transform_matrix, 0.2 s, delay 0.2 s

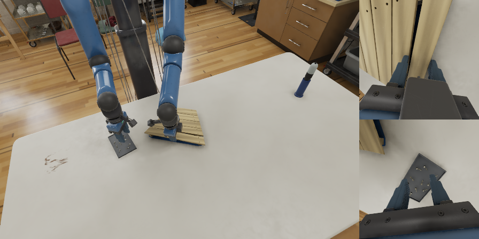R 438 -220 89, -1 0 -100, 81 -59 -1, 44. L 499 5 44, -20 14 -97, 79 -57 -24, 44. Base. Camera 1055 -150 832, -61 21 -76, 38 92 -6
right matrix: 0.592 0.806 -0.008 0.438 0.806 -0.592 0.004 -0.220 -0.002 -0.009 -1.000 0.089; gripper: 0.044
left matrix: 0.586 0.785 -0.199 0.499 0.810 -0.569 0.140 0.005 -0.003 -0.243 -0.970 0.044; gripper: 0.044
base: 0.000 0.000 0.000

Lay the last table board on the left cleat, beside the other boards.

right matrix: 0.592 0.806 -0.009 0.439 0.806 -0.592 0.004 -0.220 -0.002 -0.009 -1.000 0.089
left matrix: 0.586 0.786 -0.199 0.495 0.810 -0.569 0.140 0.008 -0.003 -0.244 -0.970 0.043
